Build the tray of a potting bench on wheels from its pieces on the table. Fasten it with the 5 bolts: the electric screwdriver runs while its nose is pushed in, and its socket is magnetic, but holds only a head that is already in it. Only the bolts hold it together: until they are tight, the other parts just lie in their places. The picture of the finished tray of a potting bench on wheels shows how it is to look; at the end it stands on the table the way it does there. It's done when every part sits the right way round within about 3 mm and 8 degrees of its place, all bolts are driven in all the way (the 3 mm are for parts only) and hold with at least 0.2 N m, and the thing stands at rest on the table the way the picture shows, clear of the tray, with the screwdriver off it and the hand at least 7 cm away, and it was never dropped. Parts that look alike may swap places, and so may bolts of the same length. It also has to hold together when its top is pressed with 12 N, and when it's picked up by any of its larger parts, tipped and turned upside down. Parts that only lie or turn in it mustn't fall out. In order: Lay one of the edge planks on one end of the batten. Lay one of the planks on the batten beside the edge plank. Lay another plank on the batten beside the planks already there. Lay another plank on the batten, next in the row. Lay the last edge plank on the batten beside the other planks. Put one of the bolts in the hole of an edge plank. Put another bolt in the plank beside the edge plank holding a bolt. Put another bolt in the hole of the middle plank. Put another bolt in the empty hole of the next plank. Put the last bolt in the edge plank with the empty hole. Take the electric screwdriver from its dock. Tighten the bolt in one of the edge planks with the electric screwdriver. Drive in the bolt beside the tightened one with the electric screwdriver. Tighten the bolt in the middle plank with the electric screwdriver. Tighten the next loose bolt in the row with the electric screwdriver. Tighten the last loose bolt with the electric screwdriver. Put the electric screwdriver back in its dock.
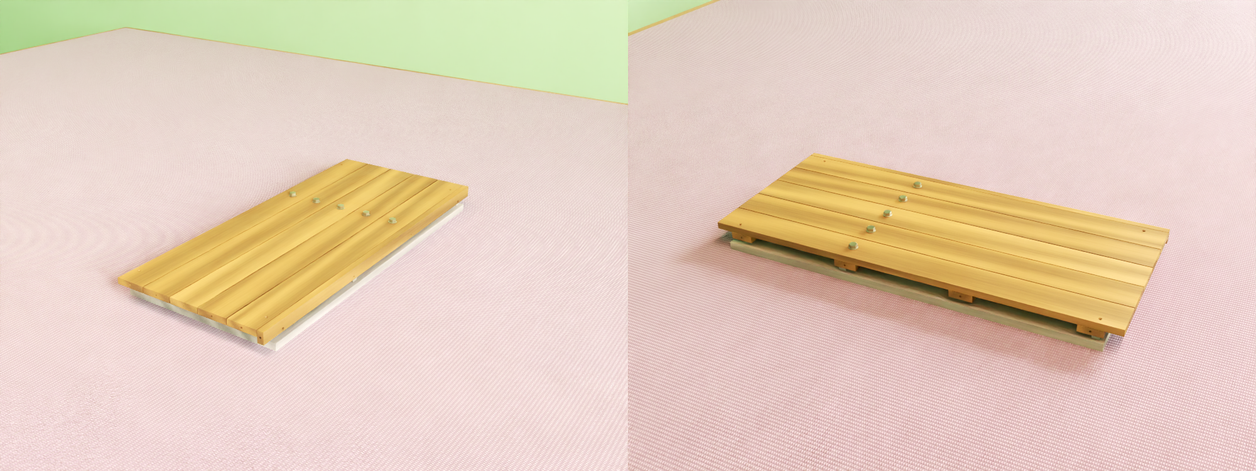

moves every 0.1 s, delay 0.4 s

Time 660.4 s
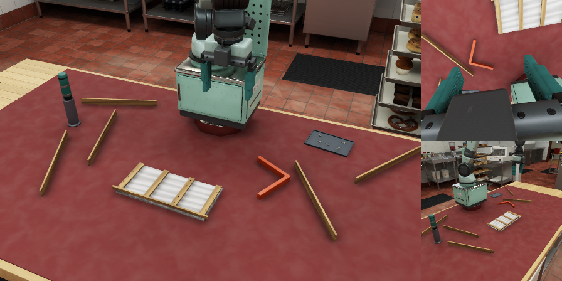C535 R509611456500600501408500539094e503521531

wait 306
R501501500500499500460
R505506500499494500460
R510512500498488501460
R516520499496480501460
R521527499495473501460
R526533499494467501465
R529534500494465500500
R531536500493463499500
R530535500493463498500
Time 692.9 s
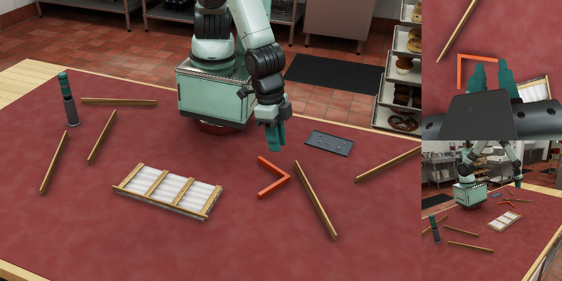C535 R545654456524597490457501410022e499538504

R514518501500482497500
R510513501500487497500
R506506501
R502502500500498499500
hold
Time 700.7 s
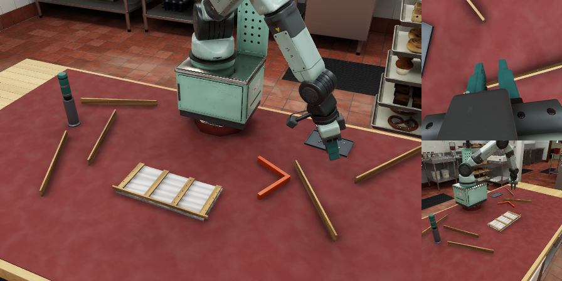C535 R593671478532595498492501400022e531549500

R546499527500528502500
R544499527501527502500
R544499527501527501500
R540499525501525501500
R534499522500521501500
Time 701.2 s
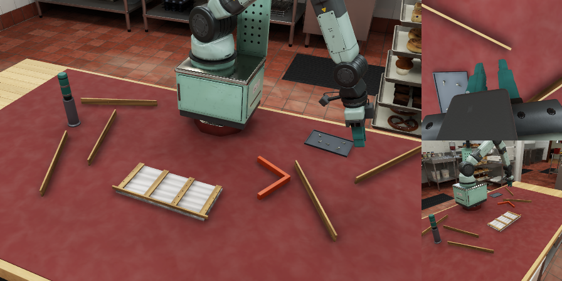C535 R614671490526595486452500412022e561549527

R527500518500517501500
R519500513500512500500
R512500508500508500500
hold
hold
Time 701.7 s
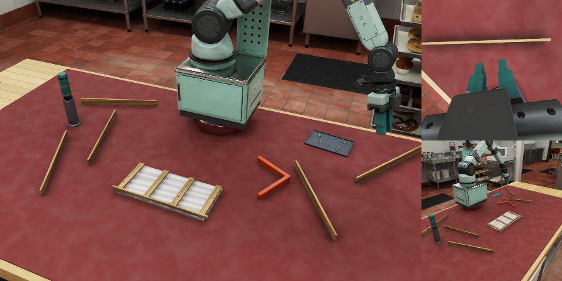C535 R635670503515596477418499443022e577558551

hold
hold
R500500500
hold
hold
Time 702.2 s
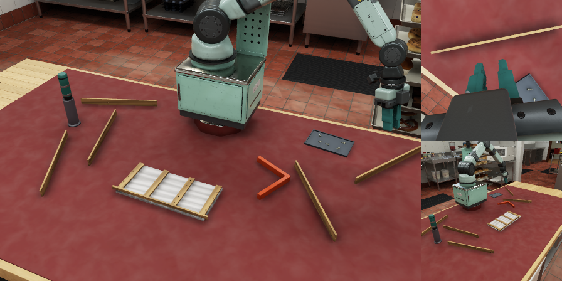C535 R638670505513596476414499449022e579560554

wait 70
R497500498
R489500493500502500500
R479500486500505500500
R469500478500507500500
R460500473500508500500
R456500470500509500500
R453499468500510500500
R452500468500510500500
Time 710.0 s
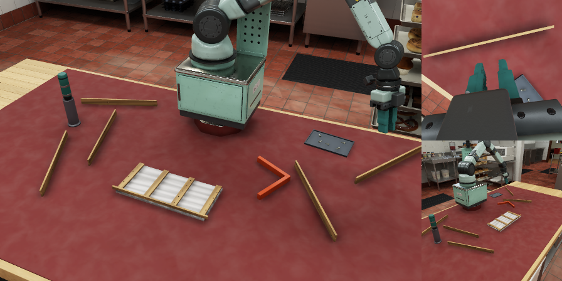C535 R630670500512596475411499454022e577557551

R451500468500510500500
R452501468500510500500
R452500468500511500500
R455500470500511500500
R454499469500511500500
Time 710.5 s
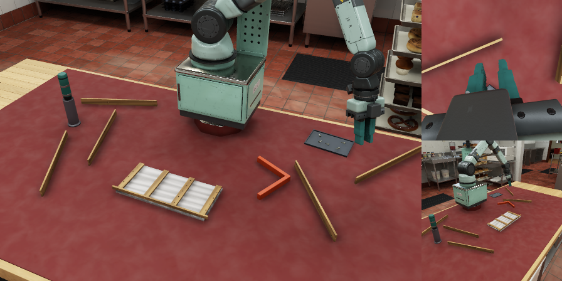C535 R606670484508596474405500470022e569551540

R455500470500510501500
R454500470500510501500
R453500469500511500500
R452500470500512500500
R453500472500511500500
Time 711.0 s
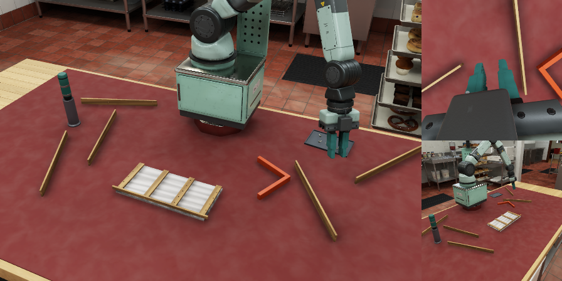C535 R580670466502596473400500490022e560548528

R451499474500511500500
R449499475500512500500
R449500478500512500500
R449501480500512500500
R447500482500512500500
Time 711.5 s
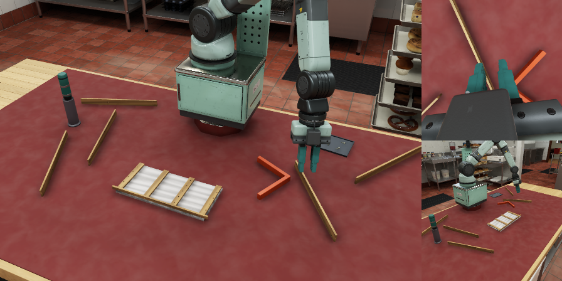C535 R558670453498596473400500508022e549547515

R448500485500511501500
R445499487500511501500
R445500490500512500500
R443500492500512500500
R445501495500511500500
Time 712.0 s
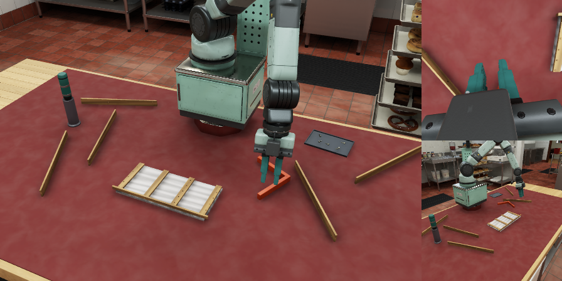C535 R531670443492596474404500529022e537547506

R444501497500511500500
R445500500500511500500
R444499503500512500500
R446499506500512500500
R446499508500512501500
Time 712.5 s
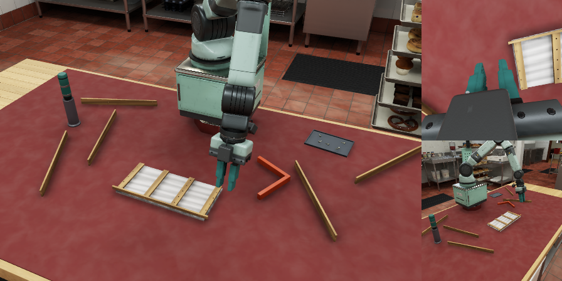C535 R499670439487596477413500550022e521547499

R445499510500511501500
R447500512500511500500
R445500515500512500500
R446501517500512500500
R449501519500511500500
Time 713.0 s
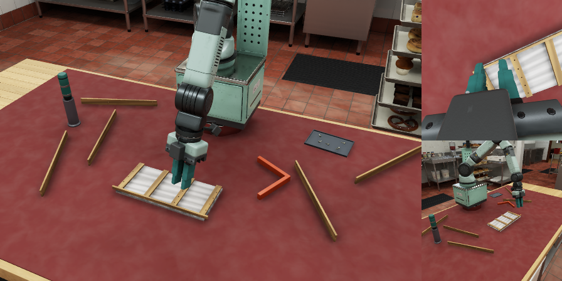C535 R474670442482596480424500565022e506546496

R448501522500511500500
R450500524500511500500
R450500526500512501500
R452500528500511501500
R453500530500511500500
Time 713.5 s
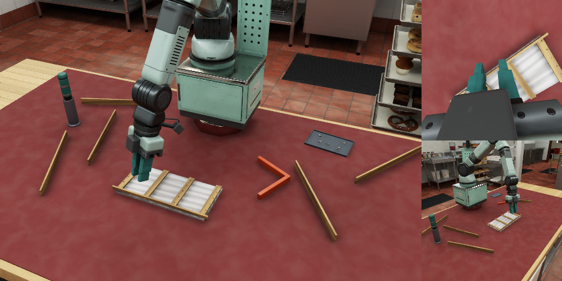C535 R444670453478596484441500581022e489546497

R454499531500511500500
R455499531500511500500
R454499534500512500500
R456500535500512500500
R458500536500511500500
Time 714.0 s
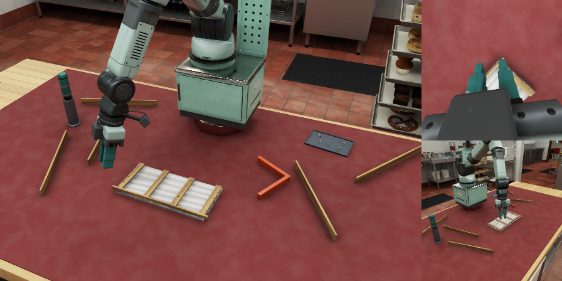C535 R419670468475596489458500591022e473547501

R460500537500511500500
R460500540500511501500
R463500539500511501500
R467500536500510500500
R472500531500508500500e484505509
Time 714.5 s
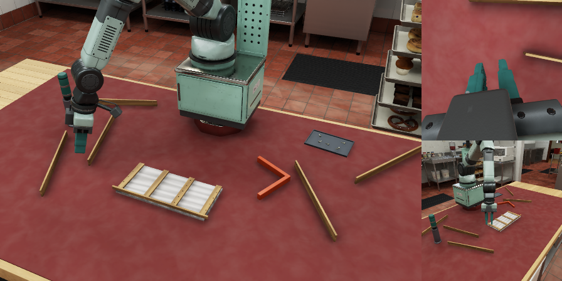C535 R397670486474596494478500598022e459548508

R479500524501506500500
R487500515501504500500
R494500507500502500500
hold
hold
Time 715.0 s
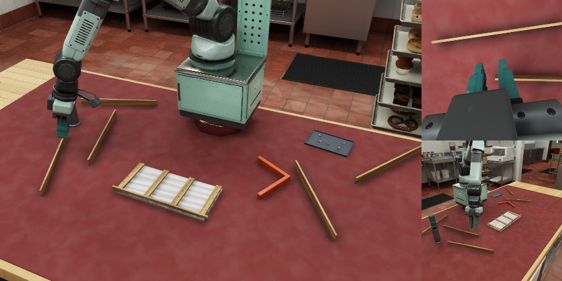C535 R383670502473596498492500600022e449550514

hold
hold
R500500500
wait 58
R500500508500502500500
R499500518500504500500
R501500530500506500500
R504499539500507500500
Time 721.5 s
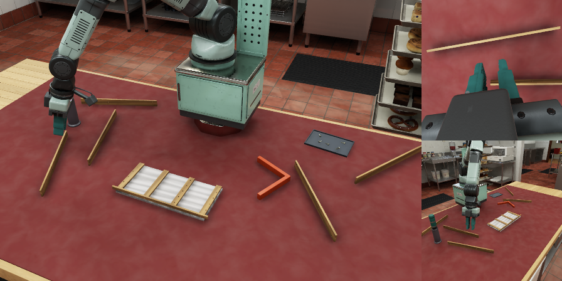C535 R382670503473596498493500600022e448550515

R516499540500507500500
R531500535500505500500
R543500530500504500500
R546500527
R544500524500502500500
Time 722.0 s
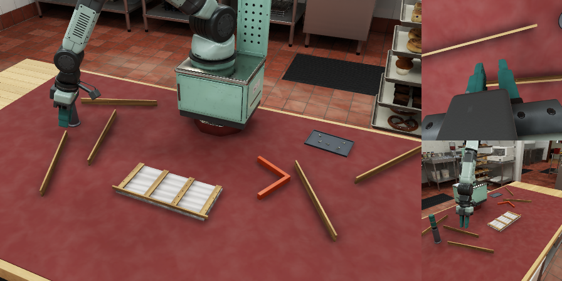C535 R386670520473596501504500600022e446546522

R540501522
R533501518
R524501513501501499500
R514500507
R506500503
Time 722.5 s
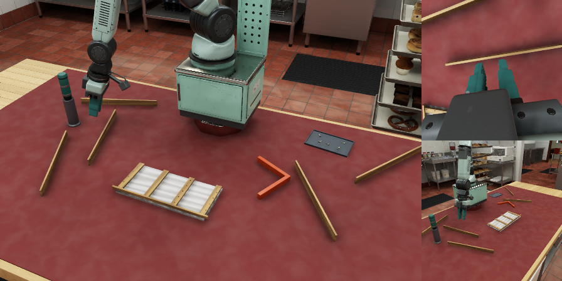C535 R406670532472596502508500600022e449536534

hold
hold
hold
hold
hold
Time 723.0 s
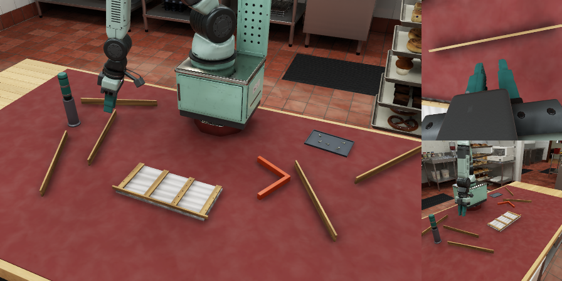C535 R413670536473596503509499600022e450535536

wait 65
R499500502500502501500
R494500508500508501500
R488501516500517501500
R482501525500526501500
R480501533501534502500
R482501539501538503500
R487501541502540503500
R492501543502540502500
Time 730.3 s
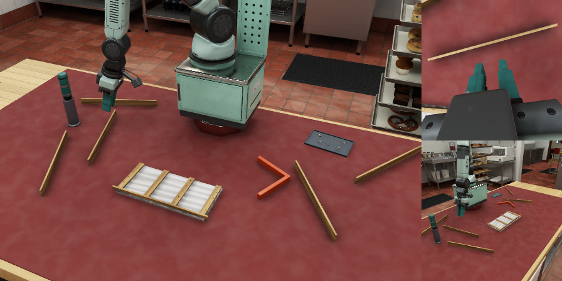C535 R409670542473596509531500595022e449536534

R495500543503540502500
R497500544503540501500
R497500541503537501500
R497501537503533501500
R498502531502528501500
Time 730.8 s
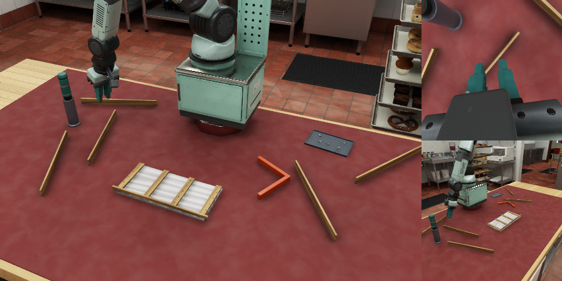C535 R403671561481595526581500558022e447547520

R498501523502521500500
R499501516501514500500
R500501508501507500500
hold
R500500499
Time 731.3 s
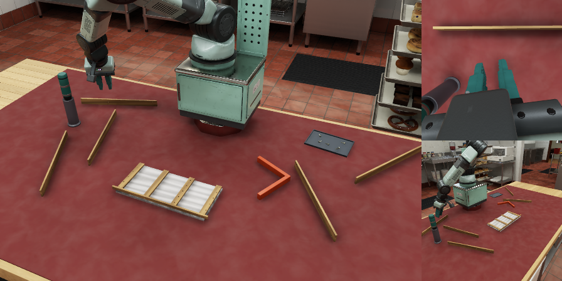C535 R401671580499593537600500502022e440563511

hold
hold
hold
R500500500
hold
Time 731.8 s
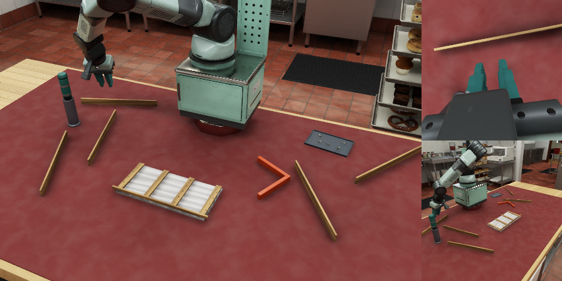C535 R401671582503593538600500493022e439565511

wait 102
R501502502498501500496
R502506507494505502500
R503510511490512503500
R504511513489523505500
R504510512491532505500
R504509511492537505500
R503507510494538506500
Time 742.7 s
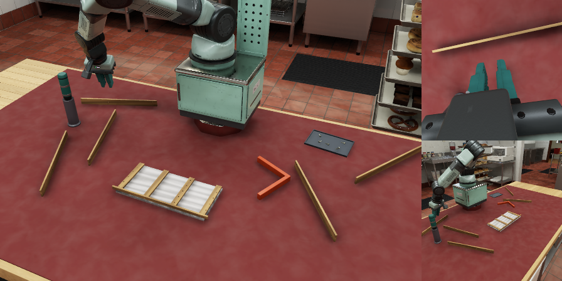C535 R402674585504596528598502481018e435562518

R503506508495537506500
R503507508496538506500
R502507508497538506500
R502507508498538507500
R502508508499538507500e493509505
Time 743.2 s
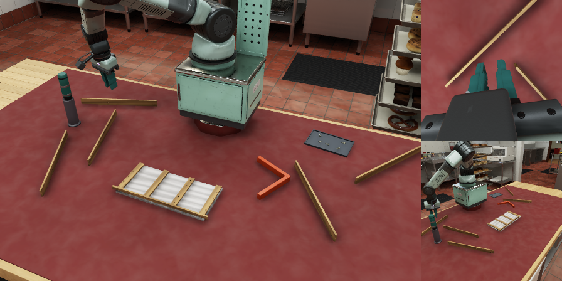C535 R404678590507599514570505429018e427565528

R502512508500534506500
R501519506501528504500
R501522504501519503500
R501520502500509502500
R500514501
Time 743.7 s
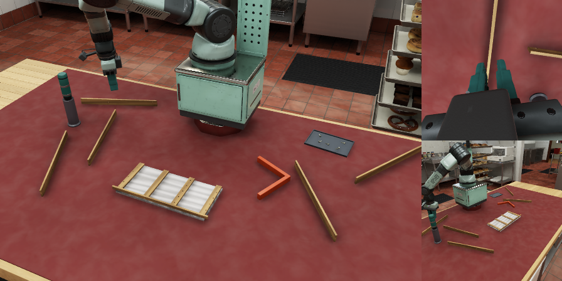C535 R405682594502600507510507401018e423570532

R500507500500500500500
hold
hold
hold
hold
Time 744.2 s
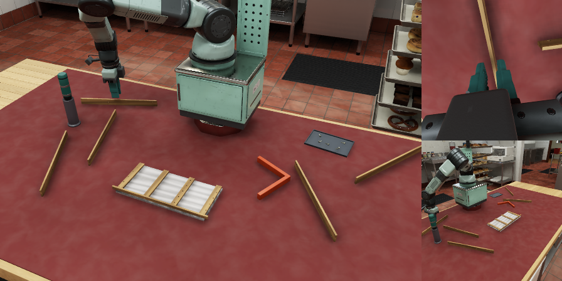C535 R405691595501600507493507401018e419576534

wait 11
R500501500
R500504499
R500506499
R500506500
R500506500
R500506500
R500506500
R500506501
